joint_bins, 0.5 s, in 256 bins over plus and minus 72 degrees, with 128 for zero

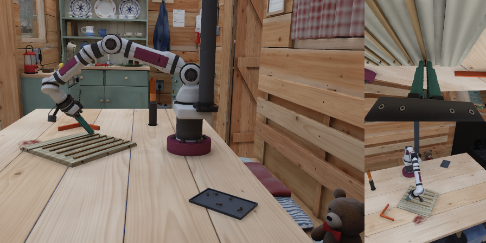R joints 7 65 65 -54 97 118, 392 -147 802, -50 -35 -79, 59 -81 -2, 6. Camera 188 1221 1149, -13 -97 -22, -99 12 2

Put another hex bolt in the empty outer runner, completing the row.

128 129 128 128 127 129 1
